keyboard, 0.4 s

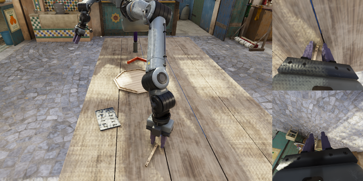R -503 459 1478, -48 87 -12, 60 23 -76, 26. L 95 578 509, -1 100 0, 89 0 -46, 32. Base. Camera 595, 0 54 84, 100 -1 0

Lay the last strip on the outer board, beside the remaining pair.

L> f1 x32
